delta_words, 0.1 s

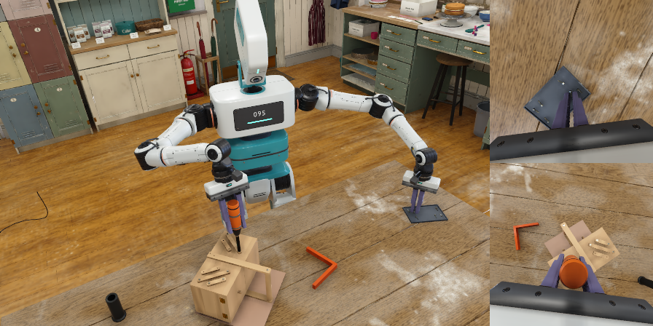R -93 827 903, 12 96 -24, -90 0 -44, 37. L 626 1079 1219, 0 100 -1, -82 0 57, 8. Base. Camera 1854, -4 55 84, 100 8 0

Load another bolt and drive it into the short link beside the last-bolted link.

R down 6 tipaway 0 close 36 L left 1 down 1 near 1 tipaway 0 close 8 B500500500
